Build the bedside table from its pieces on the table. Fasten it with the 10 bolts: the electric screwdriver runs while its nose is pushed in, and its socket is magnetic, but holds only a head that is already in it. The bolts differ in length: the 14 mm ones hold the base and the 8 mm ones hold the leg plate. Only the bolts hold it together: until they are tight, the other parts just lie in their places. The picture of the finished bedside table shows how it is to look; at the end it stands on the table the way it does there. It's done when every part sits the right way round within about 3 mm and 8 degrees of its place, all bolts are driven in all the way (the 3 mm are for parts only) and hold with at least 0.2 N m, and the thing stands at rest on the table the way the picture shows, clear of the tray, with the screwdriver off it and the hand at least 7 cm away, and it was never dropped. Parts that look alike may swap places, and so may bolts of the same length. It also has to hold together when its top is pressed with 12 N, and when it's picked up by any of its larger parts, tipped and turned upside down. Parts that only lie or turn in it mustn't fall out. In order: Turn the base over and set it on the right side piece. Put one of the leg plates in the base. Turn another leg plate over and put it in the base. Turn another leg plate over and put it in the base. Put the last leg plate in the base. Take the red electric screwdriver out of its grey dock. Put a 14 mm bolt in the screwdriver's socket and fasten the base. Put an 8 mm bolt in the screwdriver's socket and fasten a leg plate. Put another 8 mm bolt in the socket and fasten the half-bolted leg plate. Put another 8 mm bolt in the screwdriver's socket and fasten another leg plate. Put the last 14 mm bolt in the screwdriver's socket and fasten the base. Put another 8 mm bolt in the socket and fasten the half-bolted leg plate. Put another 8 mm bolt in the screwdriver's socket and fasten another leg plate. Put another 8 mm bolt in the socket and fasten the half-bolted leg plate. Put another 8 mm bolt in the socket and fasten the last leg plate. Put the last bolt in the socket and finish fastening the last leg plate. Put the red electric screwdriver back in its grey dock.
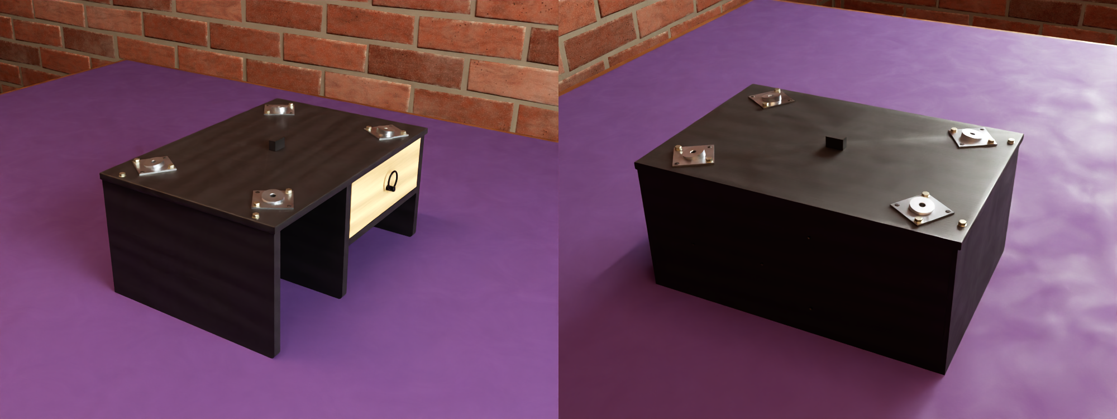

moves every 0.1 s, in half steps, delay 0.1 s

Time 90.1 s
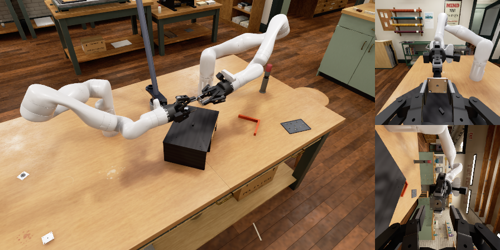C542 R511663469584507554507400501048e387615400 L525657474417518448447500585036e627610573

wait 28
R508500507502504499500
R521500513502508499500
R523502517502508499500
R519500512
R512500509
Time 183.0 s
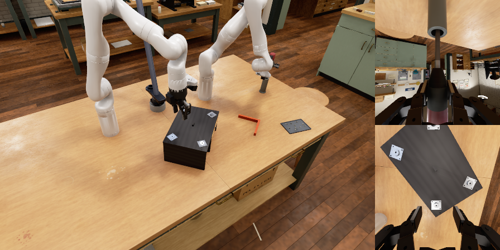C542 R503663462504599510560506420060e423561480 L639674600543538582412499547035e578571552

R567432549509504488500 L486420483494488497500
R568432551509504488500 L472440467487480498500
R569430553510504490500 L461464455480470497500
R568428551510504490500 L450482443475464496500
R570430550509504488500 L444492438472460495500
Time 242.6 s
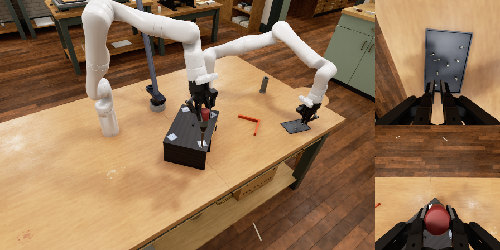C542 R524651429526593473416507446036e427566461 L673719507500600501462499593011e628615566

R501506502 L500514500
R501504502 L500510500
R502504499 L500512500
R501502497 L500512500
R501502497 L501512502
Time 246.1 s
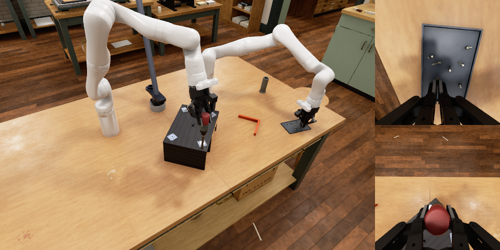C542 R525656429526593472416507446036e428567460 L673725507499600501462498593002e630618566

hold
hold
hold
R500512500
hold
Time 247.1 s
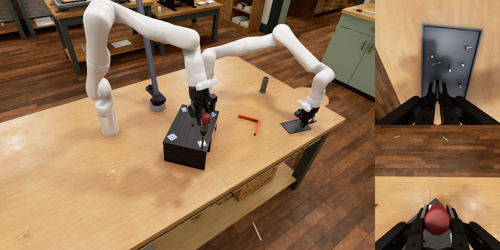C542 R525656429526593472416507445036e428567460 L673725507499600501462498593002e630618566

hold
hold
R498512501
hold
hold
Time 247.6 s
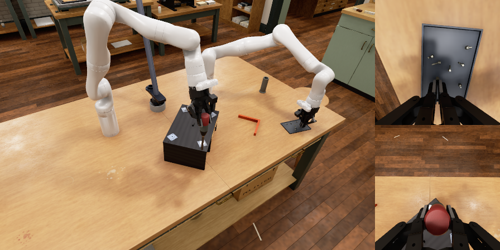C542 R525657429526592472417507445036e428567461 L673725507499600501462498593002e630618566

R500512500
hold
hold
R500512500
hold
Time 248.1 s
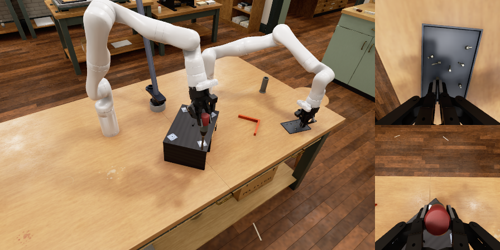C542 R525657429526593473417507445036e428567460 L673725507499600501462498593002e630618566

hold
hold
R498514501
hold
hold
hold
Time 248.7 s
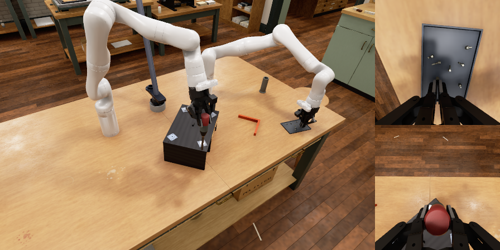C542 R525657429526592472417507445036e428567460 L673725507499600501462498593002e630618566

R500514500
hold
hold
hold
hold
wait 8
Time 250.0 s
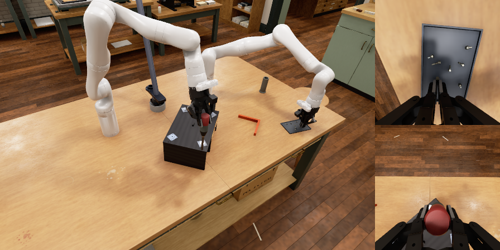C542 R525657429526593472416507445036e428567460 L673725507499600501462499593002e630618566

hold
hold
hold
hold
hold
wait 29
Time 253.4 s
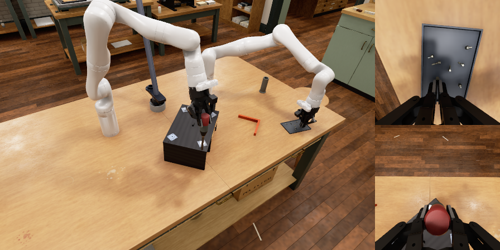C542 R525657429526593472416507445036e428567460 L673725507499600501462499593002e630618566

hold
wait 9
Re505498513 Le456454422
hold
hold
hold
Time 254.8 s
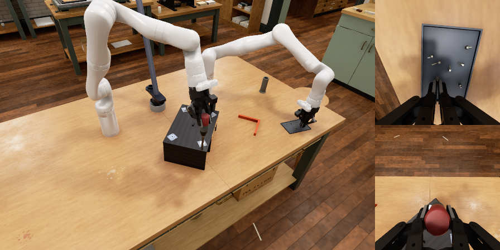C542 R525657429526593472416507445036e429566462 L673725507499600501462499593002e625612557

hold
hold
hold
hold
hold
hold
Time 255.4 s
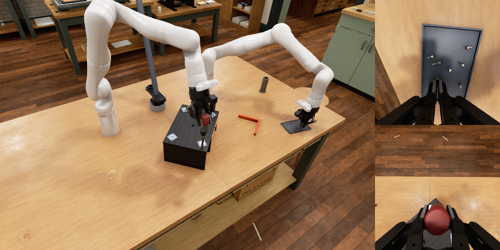C542 R525657429526593472416507445036e429566462 L673725507499600501462498593002e624612556

hold
hold
hold
hold
hold
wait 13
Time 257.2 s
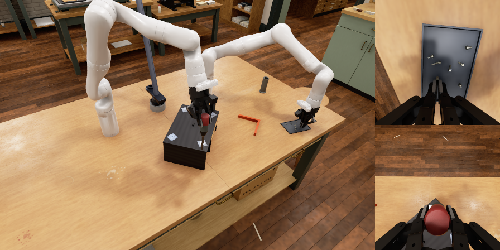C542 R525657429526593472416507445036e429566462 L673725507499600501462498593002e624612556

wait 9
L500504500
R498506501 L500488500
R498496501 L497466499
R500484500 L490438494499502503500
R500474500 L478422489501504506500
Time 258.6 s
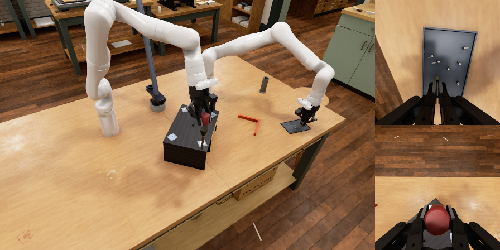C542 R525656429526593473416507446036e428566462 L672716507498600501463498593002e622608557

R504450507 L453430485503506514500
R508434518 L428444474503510521500
R519444546 L411464468504514528500
R531462572 L405474466503516530500
R541476589 L399482468504516532500
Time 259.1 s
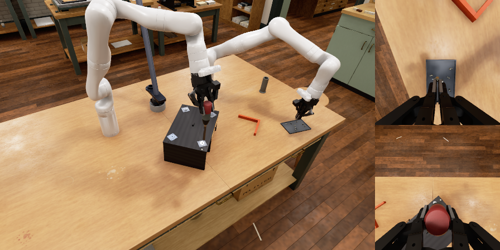C542 R530643440526593473416507445036e430566466 L652704500478597505475489596002e619605554

R543480588 L396484467504514532500
R543480588 L395482465504516532500
R544484590 L397482464504516532500
R543490588 L395484465504516532500
R541492580 L394482468504514532500
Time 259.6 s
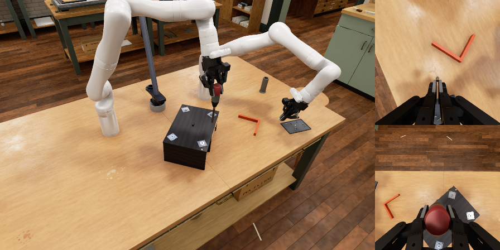C542 R541639464525593473416507446036e443569473 L625698491453587513493482598002e619610545

R528506558 L397480469504514532500
R514522529 L401478467503514533500
R505522509 L401478464501512534500
L401482464498510533500
L399482463495510532500
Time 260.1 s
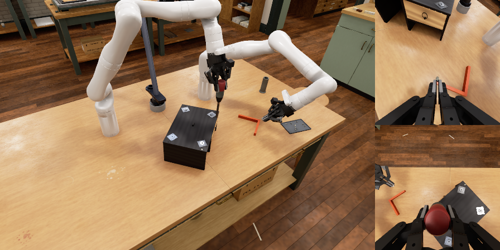C542 R544642470526593473416507445036e449571476 L602693482434572519508481598002e618617536

L398482466496508534500
L400482465496508534500
L402480466496508534500
L401480467496508534500
L403482467495508532500
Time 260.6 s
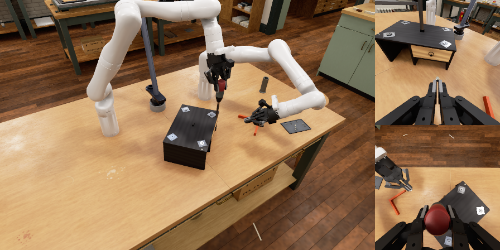C542 R544642470526593473416507446036e448571476 L577688473417550523521489597002e617626527

L403482470495508532500
L404482476495508532500
L411490486496506525500
L418500493498504517500
L435506502499502510500
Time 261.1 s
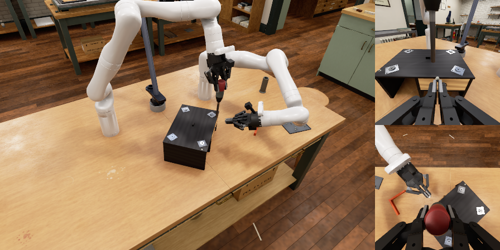C542 R544642470526593473416507446036e448571476 L553685468409530528529499596002e615634520

L451510507
L473506506
L492504502500498500500
hold
hold
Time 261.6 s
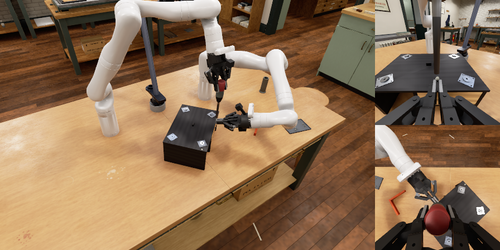C542 R544642470526593473416507446036e448571476 L546686468408528528529500596002e615634520

hold
hold
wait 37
R500504500 L498504501
R498520501 L497518502
R497536502 L497530502
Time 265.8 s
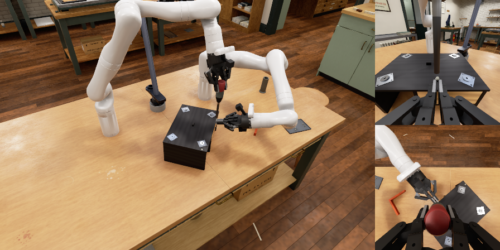C542 R544644470526593473416507446036e448571476 L546688469408528528529500596002e615635520

R498542501 L497536502
R500536500 L497530499
R500528500 L500522500
R498520501 L502512499
R499512503
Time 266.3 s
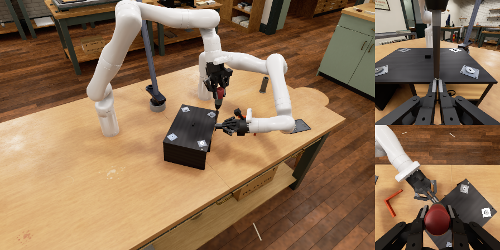C542 R543654470526593473416507446036e449572475 L546695469408528528529500596002e615639519

R500508500
R500508500
R500510500
R498510501
R498512501
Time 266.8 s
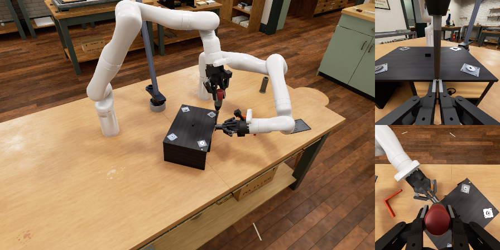C542 R543655470526592472416507446036e449572475 L546695469408529528529499596002e615639519

R500512500
L498496501501500502500
L498496501502500508500
R500508500 L497498499503500514500
R502510499 L497500499506500519500
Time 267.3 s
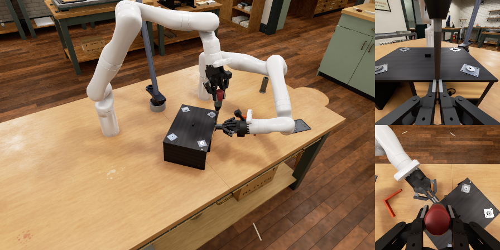C542 R543655470526593473416507446036e449572475 L546696469407524528529500596002e616643518

R502510499 L498498501506500519500
R503510498 L498498501506500519500
L498496501504500516500
L498498501
R501508497 L497496499500500504500
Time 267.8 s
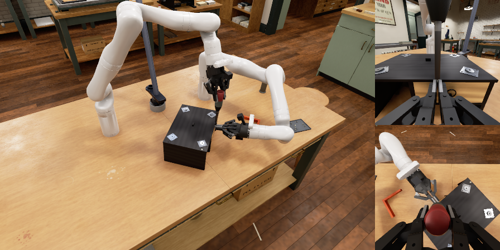C542 R544656470525593473416507446036e450572475 L546697469405511529529499596002e616653517

R499500498
R500494500
hold
hold
hold
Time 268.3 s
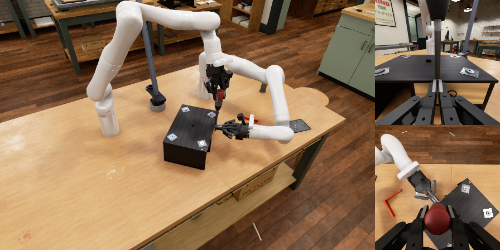C542 R544654470525593473416507446036e450572475 L546696468405510529529500596002e616653517

hold
Re495496507 Le508514507
hold
hold
hold
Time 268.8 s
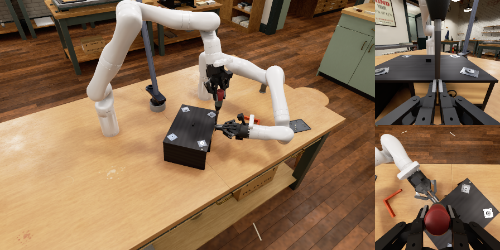C542 R544655470525593473416507446036e449572476 L546696469405510529529500596002e617655518

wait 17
R500494500
R500488500
R502480499
R503476498
R503482498 L501502502502500503500
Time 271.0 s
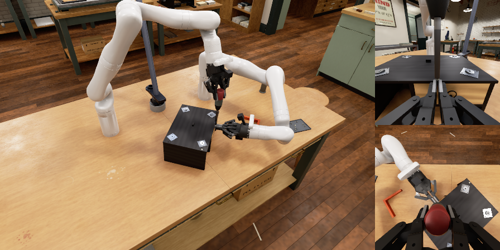C542 R544652470526593473416507446036e449572476 L546696468405509529529500596002e617655518

L501504502503500510500
L502504499503500514500
L502502499504500516500
L502502499504500516500
L502504499505500513500
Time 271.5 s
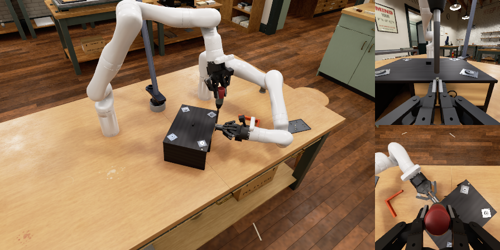C542 R544651470526593473416507445036e449572476 L547697468404497529529500596002e617664517

L500502500503500510500
hold
hold
hold
hold
hold
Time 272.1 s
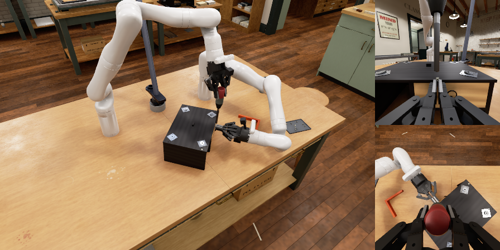C542 R544651470526593473416507446036e449572476 L547697468405493529529500596002e616667517

hold
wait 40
R499502503 L498500501
R498506504 L497500502
R498508504
R498508501 L500498500
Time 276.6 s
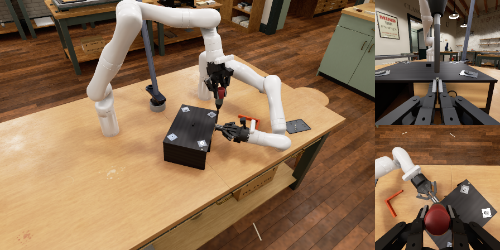C542 R544652470526593473416507446036e449572476 L547697469405493529529500596002e617667517

R500508500
R499508498
R499506498
R500506500
R500506500
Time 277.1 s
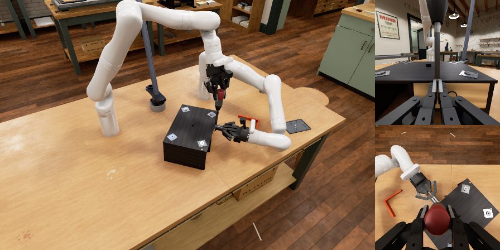C542 R544654470526593473416507446036e449572476 L547697469405493529529500596002e617667517

R500510500
R500512500
R500514500
hold
hold
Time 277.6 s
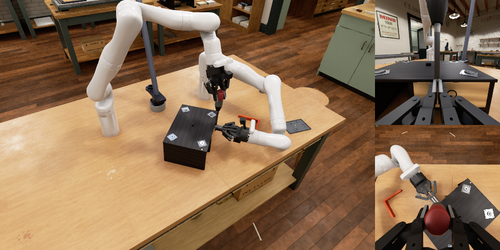C542 R544655470526593473416507445036e449572476 L547698469405493529529500596002e617667517

R498510501
hold
R500510500
hold
hold
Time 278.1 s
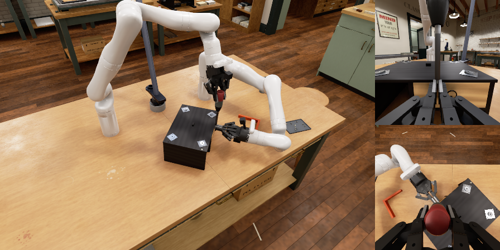C542 R544656470526593472417507445036e450572476 L547698469405493529529500596003e617667517

R499510498
L499498498500500500494
R499510498 L499496498
R499502503
R498496501
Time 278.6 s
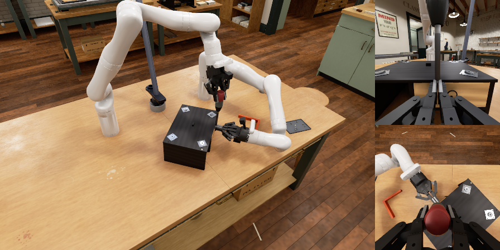C542 R544656470526593472417507445036e450572476 L547698468405494530530500595002e616666516

R498496501
hold
hold
hold
Re498498505 Le504514507
hold
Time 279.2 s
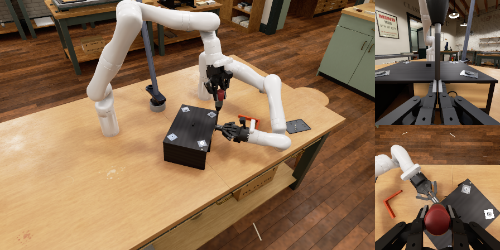C542 R544655470526592472416507445036e449572477 L547697468405494529529500596001e617667517

hold
hold
hold
hold
hold
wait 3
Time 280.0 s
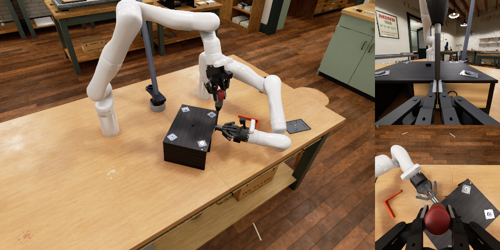C542 R544655470526592472417507445036e449571477 L547697468405494529529500596001e617668517

hold
hold
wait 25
L500500500501500502514
L500500500501500502512
hold
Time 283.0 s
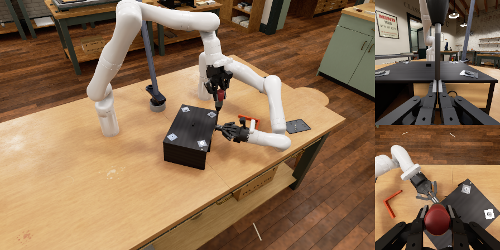C542 R544655470526592472416507445036e449572477 L547698468405493529529500596003e617668517

hold
R501496497501500497500
hold
R500492500 L506500499500496500500
R502482499 L524500493500488500500
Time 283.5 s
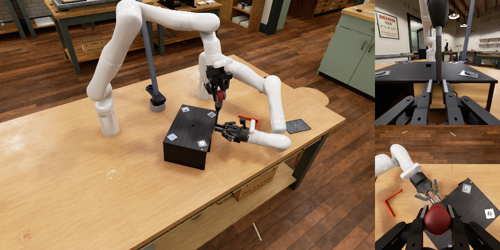C542 R544655470526593473417508445036e449572477 L548697468404493527527500596018e617668518

R504472502 L546500488503478498500
R504464511 L567500485510470494500
R505462529 L580502487521466488500
R505470557 L584504498538472481500
R503484579 L579508510551478476500
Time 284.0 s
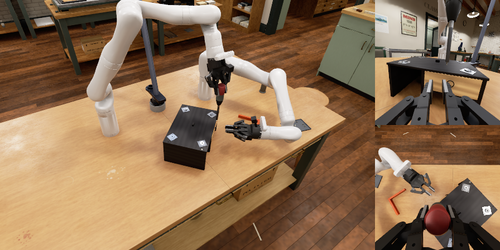C542 R545647479526593473417508446036e450571480 L567698466400501502502478597018e628662532

R504498585 L573508516559484474500
R505508570 L571508520561488474491
R503522542 L565504521560492475500
R500526516 L563504522559492474500
R501516502 L561504523560490475500
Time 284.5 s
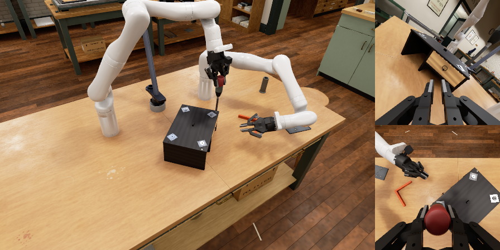C542 R546651491526593473416507446036e454573486 L585700471403524498482431570008e629645537

R500502500 L561506523560488475500
L565508521558482476500
L565506518557476475500
R500498500 L570508522556470473500
L570506522556468473500
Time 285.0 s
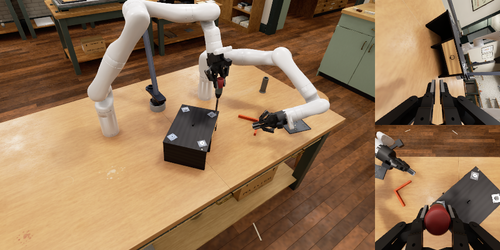C542 R546651491526593473416508446036e454573486 L601703476410543497457413525008e626633537

L573510523556466473500
L570510522554466474500
L567508522552466475500
L566506523550464474500
L563506522548460475500
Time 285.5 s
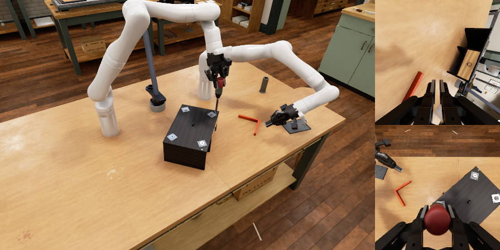C542 R546651491526593473416508446036e454573486 L620706483423564497441427465008e622625537

L565506521545454474500
L566506523543450474500
L567504524538448474500
L569506525538448474500
L568508526538448474500
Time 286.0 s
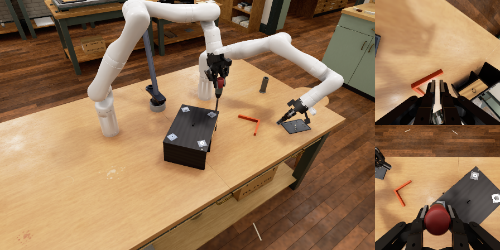C542 R546652491526593473416508446036e454573486 L639707492442581494457463418008e619616538

L565506521535450473500
L565504521534450474500
L566506523527446475500
L568506523521442477500
L569506525518438476500
